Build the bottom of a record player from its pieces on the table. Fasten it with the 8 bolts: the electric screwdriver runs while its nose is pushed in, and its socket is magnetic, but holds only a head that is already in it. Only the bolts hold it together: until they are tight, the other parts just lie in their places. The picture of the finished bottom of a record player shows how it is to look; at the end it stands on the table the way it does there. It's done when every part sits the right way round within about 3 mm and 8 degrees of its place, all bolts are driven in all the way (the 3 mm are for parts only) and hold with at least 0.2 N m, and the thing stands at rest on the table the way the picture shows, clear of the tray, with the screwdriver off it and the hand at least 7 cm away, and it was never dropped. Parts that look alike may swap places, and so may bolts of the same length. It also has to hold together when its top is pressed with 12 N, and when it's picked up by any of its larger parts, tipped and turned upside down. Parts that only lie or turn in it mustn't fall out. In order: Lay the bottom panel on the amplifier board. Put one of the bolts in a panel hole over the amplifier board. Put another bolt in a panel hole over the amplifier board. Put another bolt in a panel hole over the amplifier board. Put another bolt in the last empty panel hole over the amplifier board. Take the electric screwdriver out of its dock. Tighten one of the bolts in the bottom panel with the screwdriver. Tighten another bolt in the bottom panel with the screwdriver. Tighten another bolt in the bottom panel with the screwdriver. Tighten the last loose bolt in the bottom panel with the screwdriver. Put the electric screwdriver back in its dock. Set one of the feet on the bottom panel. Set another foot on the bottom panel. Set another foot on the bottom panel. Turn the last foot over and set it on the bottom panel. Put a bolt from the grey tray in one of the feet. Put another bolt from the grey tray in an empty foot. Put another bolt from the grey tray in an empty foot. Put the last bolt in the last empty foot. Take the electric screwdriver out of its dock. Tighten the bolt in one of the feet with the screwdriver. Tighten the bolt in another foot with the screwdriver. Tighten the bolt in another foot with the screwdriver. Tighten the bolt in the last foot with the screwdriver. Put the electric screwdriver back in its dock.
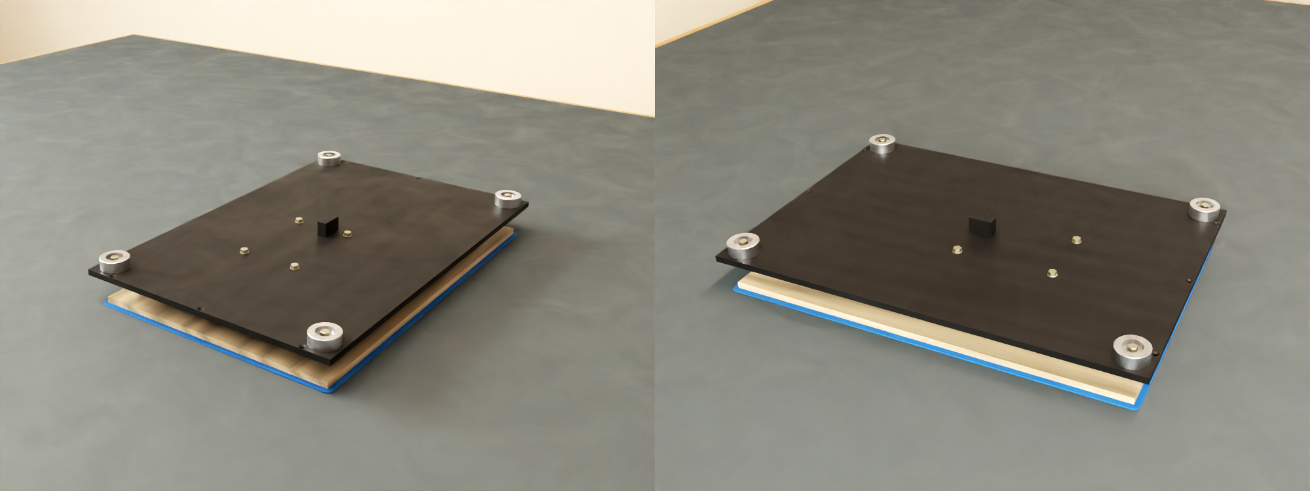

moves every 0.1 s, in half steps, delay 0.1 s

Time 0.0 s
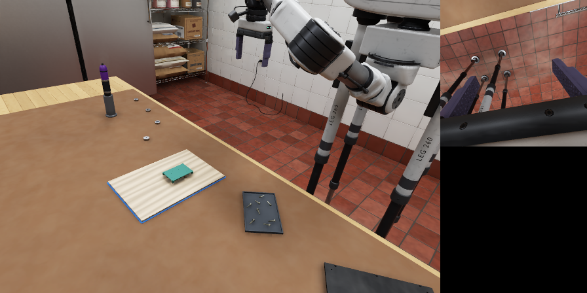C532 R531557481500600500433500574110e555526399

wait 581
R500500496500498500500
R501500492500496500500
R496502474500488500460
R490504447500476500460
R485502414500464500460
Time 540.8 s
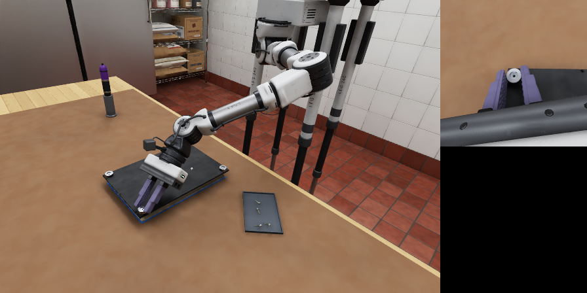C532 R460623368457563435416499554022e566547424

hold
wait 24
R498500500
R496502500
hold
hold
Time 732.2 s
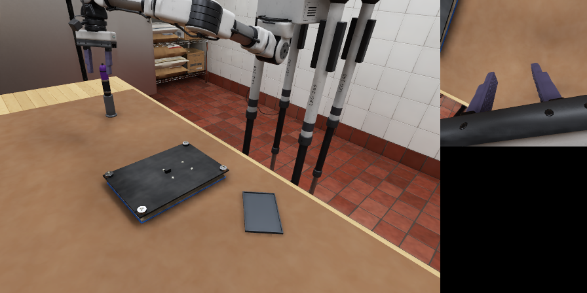C532 R403570473499599483400500505052e490521456

R465500605510500499500
R467500606510500501500
R469500604512500501500
R468500600512500499500
R466502594510500499500
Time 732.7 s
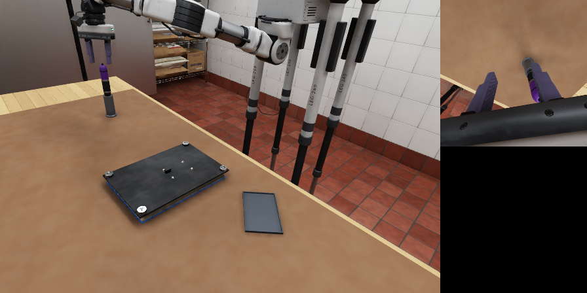C532 R394570501499600493400500505052e478524472

R472504576508500501500
R480508552
R490522527502500500500
R495544514
R498560504
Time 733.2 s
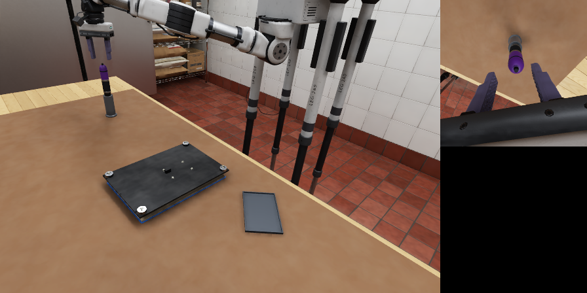C532 R388572518500600499400500505052e471527486

R500566500
R500566498
R498564500
R498550502
R498532502
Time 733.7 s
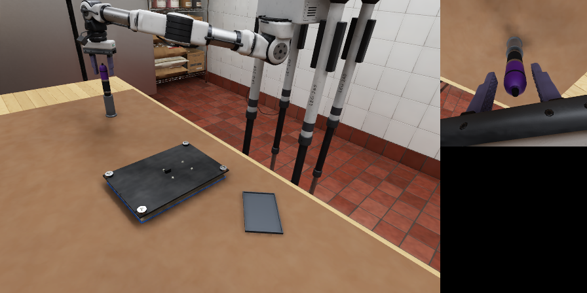C532 R387588518500600499400500505052e470535483

R498514500
hold
hold
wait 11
R500502500
R500506502
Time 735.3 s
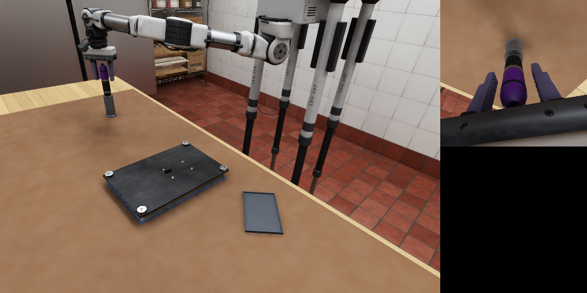C532 R387593518500600499400500505052e470537483

R502510502
R502510502
R502508500
hold
hold
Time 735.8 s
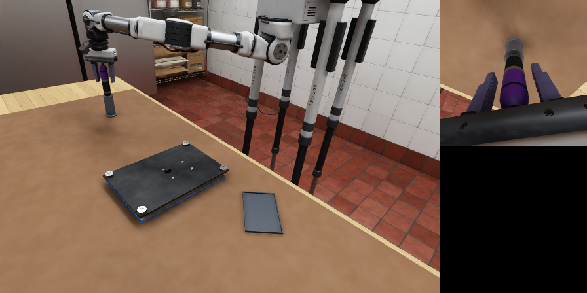C532 R387595519500600499400500505052e470538482

hold
R500500500500500500460
R500500500500500500460
R500500500500500500460
hold
R500500500500500500460
R500500500500500500469
hold
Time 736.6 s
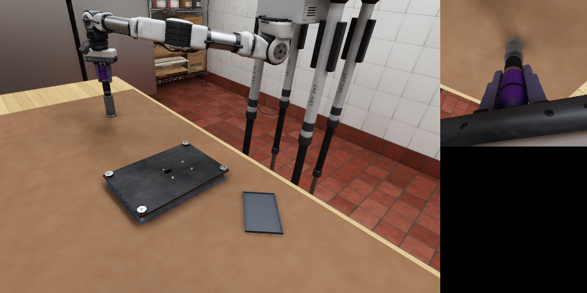C532 R387595519500600499400500505030e470538482

hold
R500500500
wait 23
R502496500
R502488500
R502472498
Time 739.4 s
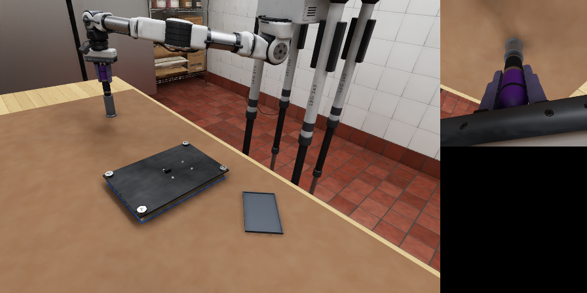C532 R387595519500600499400500505030e470538482

R500450498
R500434498
R498426500
R500428500
R500428500
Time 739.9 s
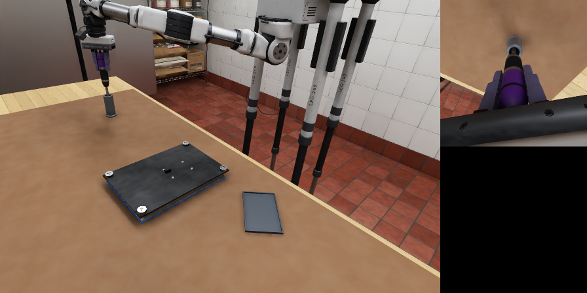C532 R387580518500600499400500505030e470532484

R502434496
R505446488500498500500
R510462473500494500500
R518478447500490500500
R524490426500486500500
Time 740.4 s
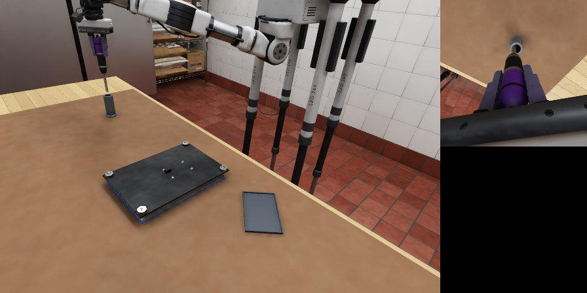C532 R389567514500600499400500502030e471525485

R528494410500484500500
R530496402500482500500
R531498398500480500500
R533502398500480500500
R535504399500482498500
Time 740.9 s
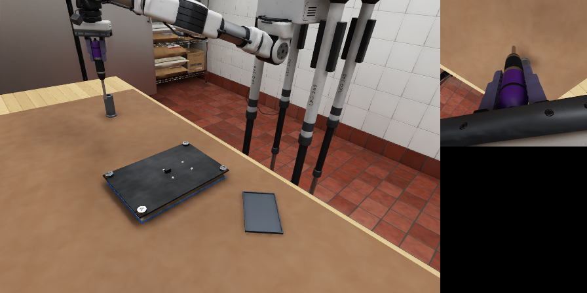C532 R396566490500600499401500486030e481523467

R537502397500482498500
R535498397500482500500
R535494399500480500500
R538494401500480500500
R540494403500482500500
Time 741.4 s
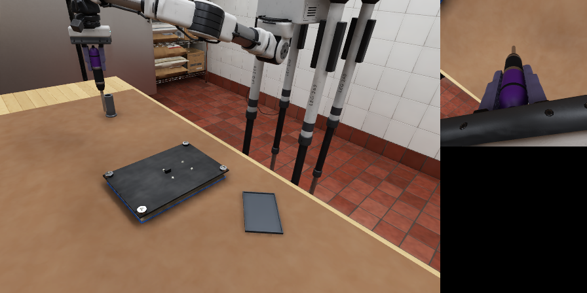C532 R406567464500600500405500470030e493523452

R540494401500482500500
R537494399500480500500
R535498395500480500500
R535500395500482500500
R535500399500482500500
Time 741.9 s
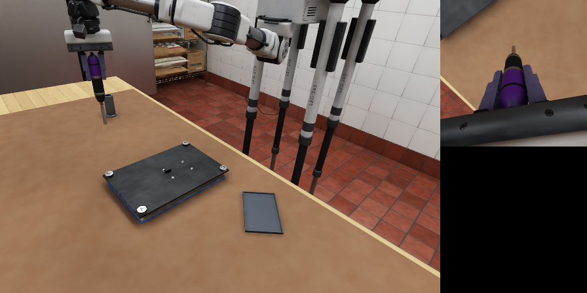C532 R416566437500600500411500454030e504523443

R534500402498482500500
R534504400498480500500
R532516400500480500500
R530538406500482500500
R525556422500486500500
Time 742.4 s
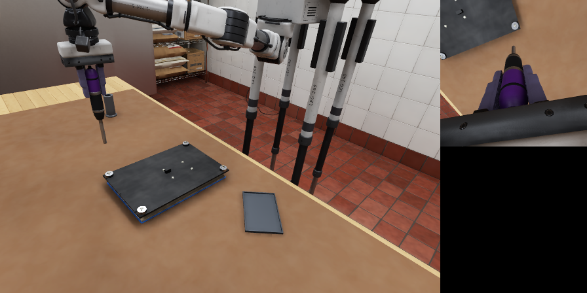C532 R425569411500600500420500439030e510525438

R517562445498490500500
R508552471
R503534490
R502518498500500500500
hold
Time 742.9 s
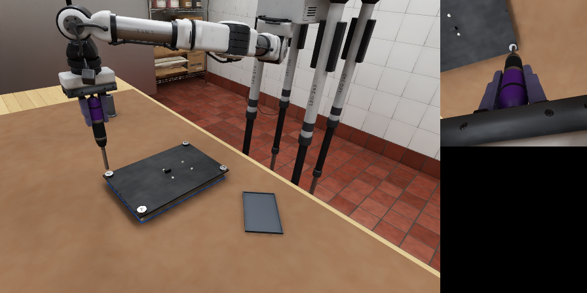C532 R428582401500600499424500435030e511532435

hold
hold
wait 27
R500500502500498500500
R500504504500494500500
R500510506500492500500
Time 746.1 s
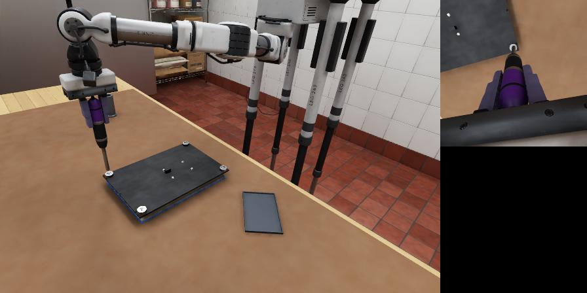C532 R428583402500600500425500434030e512533435

R498516506500492500500
R498514504
R500508500
R500502500
hold
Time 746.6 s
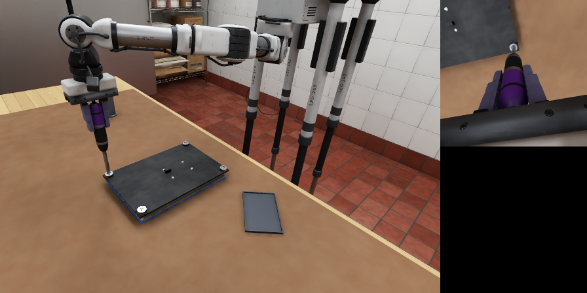C532 R428586402500600500428500431030e512534435

R500500502
R500500504
R500500504
hold
hold
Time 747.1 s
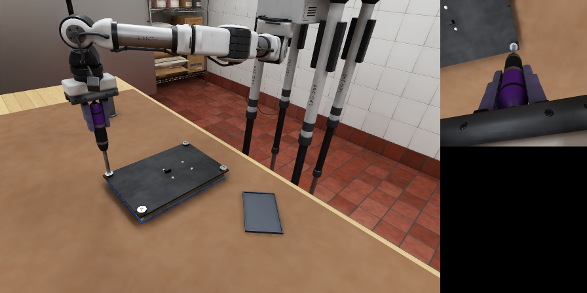C532 R428586403500600500428500431030e512534435

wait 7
R500502500
R502506500
R502510498
R502514498
R502514498
R500516498
hold
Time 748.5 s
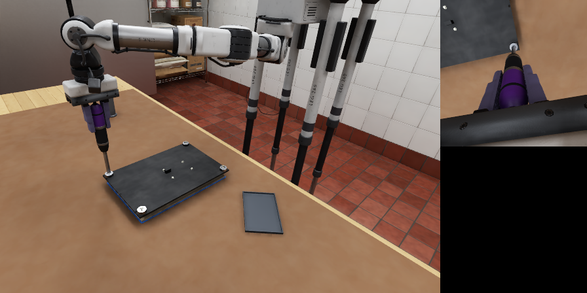C532 R428587403500600500428500431030e513535434

hold
hold
R500514498
hold
hold
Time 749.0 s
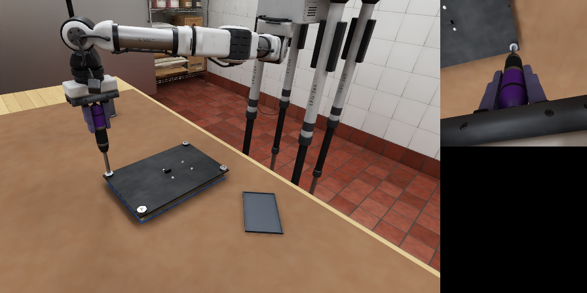C532 R428587403500600500428500431030e512535434

hold
hold
hold
hold
hold
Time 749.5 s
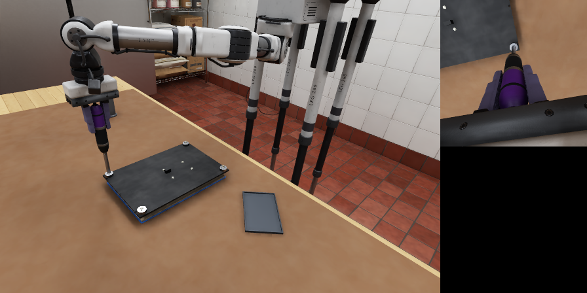C532 R428587403500600500428500431030e512535434

hold
hold
hold
hold
R502512498
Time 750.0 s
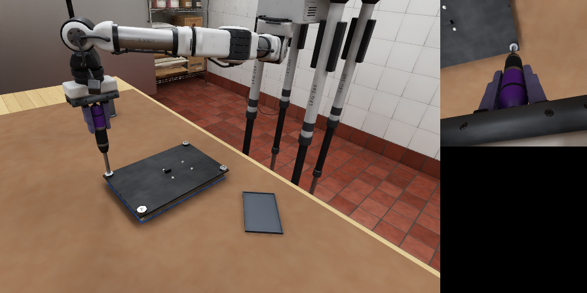C532 R428587403500600500428500431030e512535434

hold
hold
R500512500
hold
R500514498
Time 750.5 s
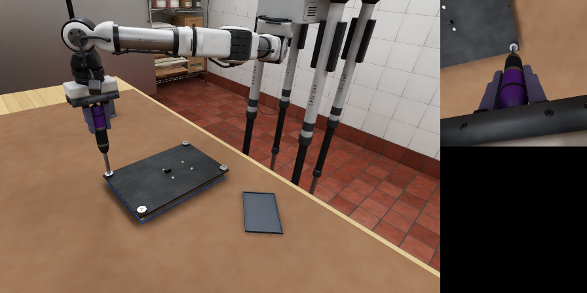C532 R428587403500600500428500431030e513535434

hold
R502514498
hold
hold
hold
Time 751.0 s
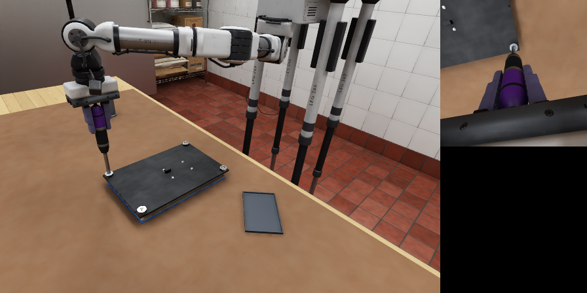C532 R428588403499600500428499431030e513535434

R500514500
hold
R500514498
hold
hold
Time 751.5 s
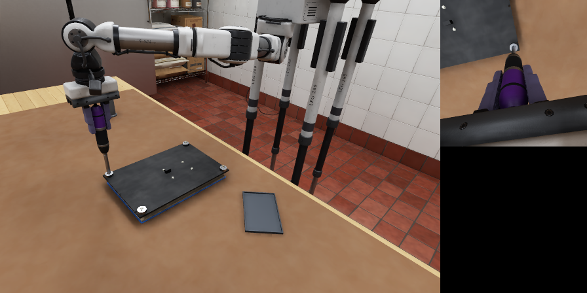C532 R428588403500600500428500431030e513535434

hold
hold
hold
hold
hold
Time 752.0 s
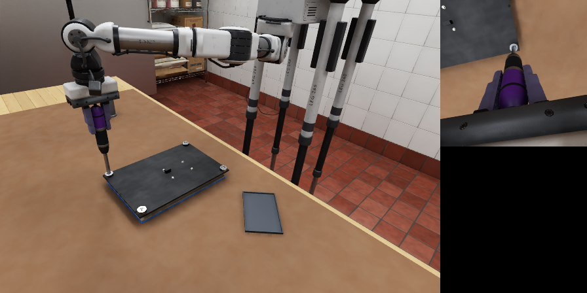C532 R428588403500600500428500431030e513535434

hold
hold
hold
R500514500
R500512500
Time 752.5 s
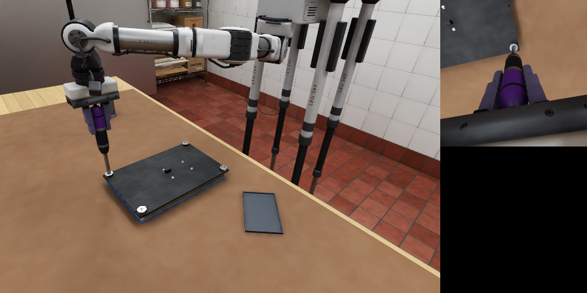C532 R428588403500600500428500431030e513535434

hold
hold
hold
hold
hold
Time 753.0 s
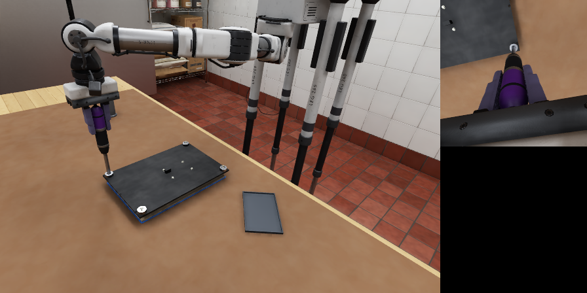C532 R428588403500600500428500431030e513535434

hold
R502512498
hold
hold
R500512500
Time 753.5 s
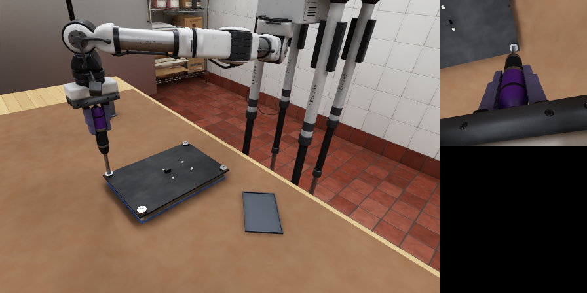C532 R428588403499600500428500431030e513535434

hold
hold
hold
hold
hold
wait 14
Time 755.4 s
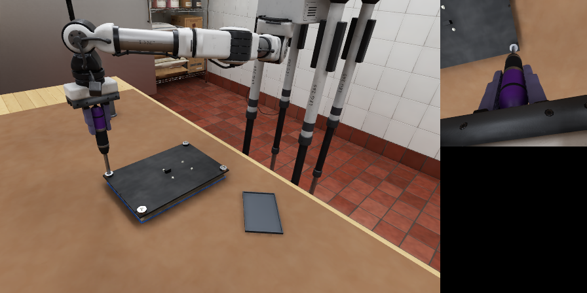C532 R428588403500600500428500431030e513535434

hold
hold
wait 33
R502508498
R502502498
R502496498
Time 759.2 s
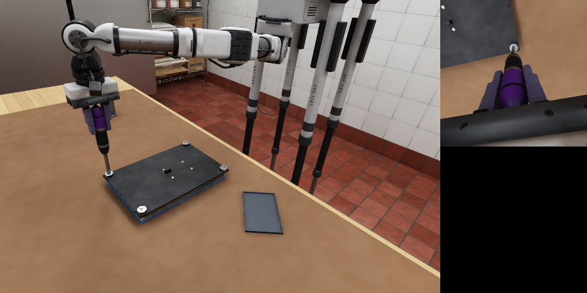C532 R428588403500600500428500431030e513535434

R500492498
R500488500
R500478500
R502460496
R505456492
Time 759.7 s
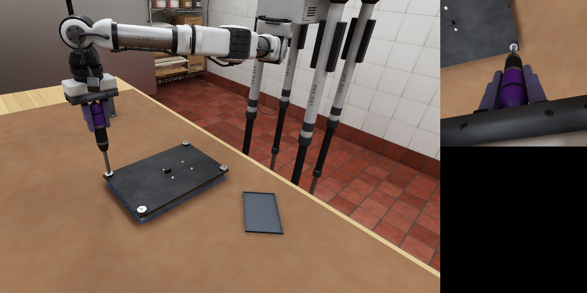C532 R428585403501600500428500431030e512534434

R516470481
R531486468500502500500
R550496450500504500500
R559500439500504500500
R568500427500504500500
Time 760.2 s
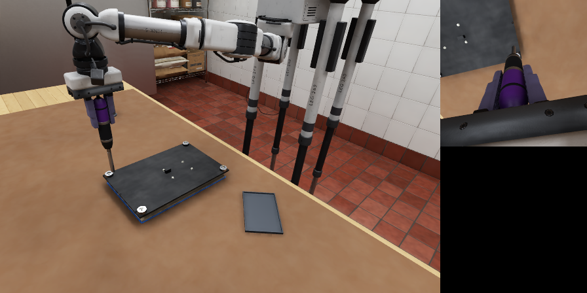C532 R436580395501600499426500432030e516531433

R569498423500506500500
R569498423500506500500
R566500427500504500500
R560500433500504500500
R551500442500504500500
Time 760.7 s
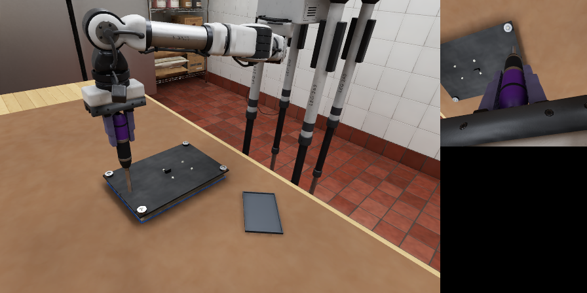C532 R453580376500600500424500435030e525532429

R536502459
R524504476498502500500
R513508489
R506510497
hold
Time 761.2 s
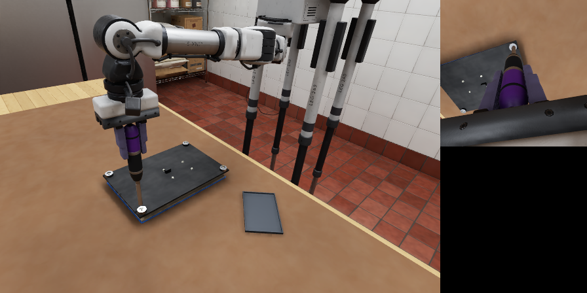C532 R461582368500600499422499437030e527533428

R500502500
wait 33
R500498502
R500500504
R500506506
R498512506
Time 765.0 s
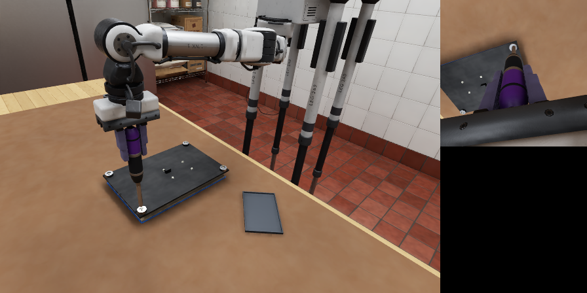C532 R461583368500600499422500437030e528534428

R498512506
R500508504
R502504500
hold
R500500500
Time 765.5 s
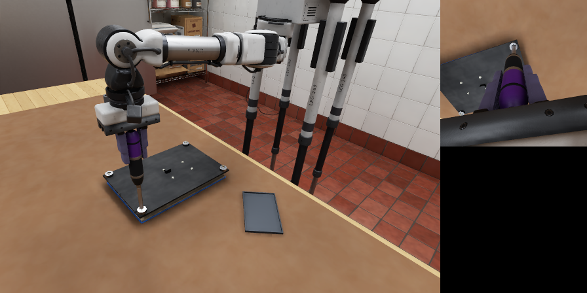C532 R461585369500600499422500437030e530535427

hold
hold
hold
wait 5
R500500500
R502504500
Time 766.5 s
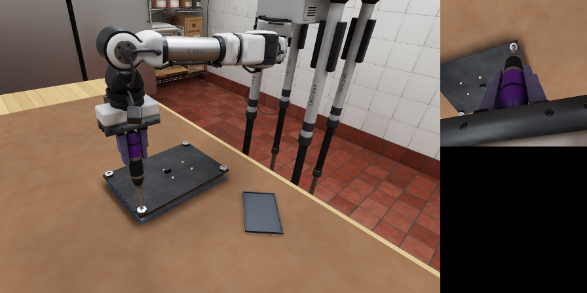C532 R461586369500600499422500437030e529535427

R502508502
R502512502
R500514500
R500516498
hold
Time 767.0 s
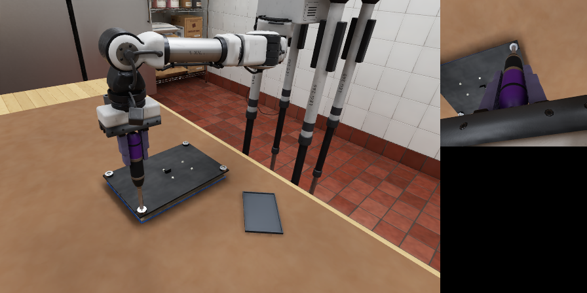C532 R461587369500600499422499437030e531536427

hold
hold
R500512500
hold
hold
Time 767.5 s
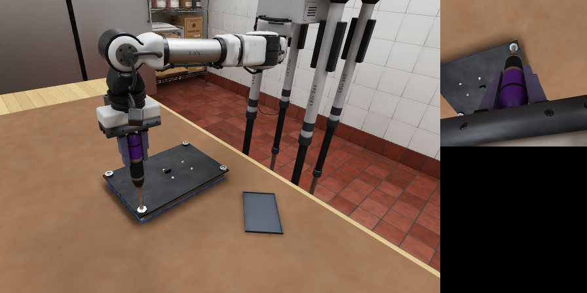C532 R461587369500600499422499437030e530536427

hold
R500512498
R500512500
hold
R502512500
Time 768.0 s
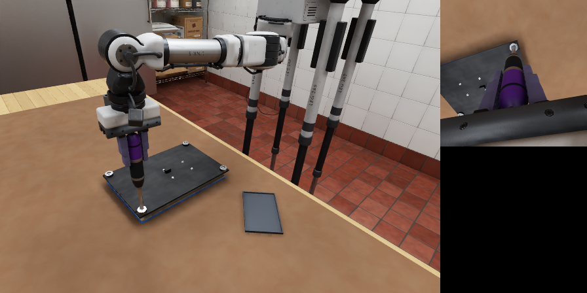C532 R461587369500600499422499437030e530536427

hold
hold
hold
R500514498
hold
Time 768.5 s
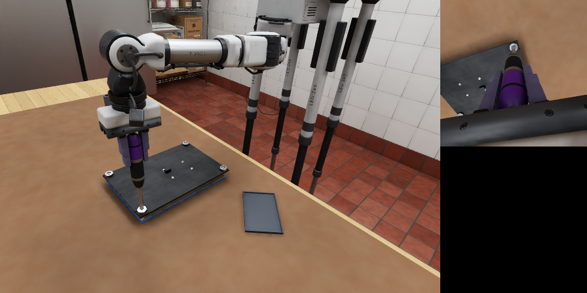C532 R461587369499600499422499437030e531536427

hold
hold
hold
hold
R502514500
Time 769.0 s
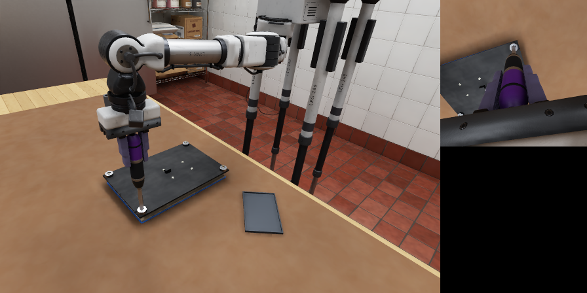C532 R461587369500600499422499437030e530536427

hold
R502512500
hold
hold
hold
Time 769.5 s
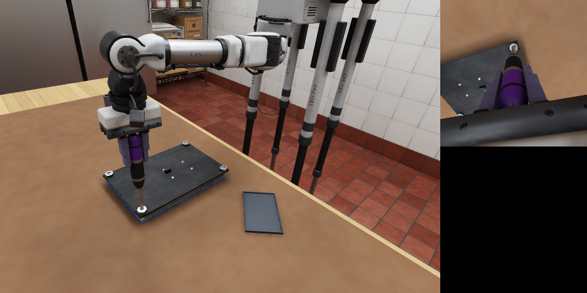C532 R461588369499600499422499437030e531536427

R500512500
hold
hold
hold
hold
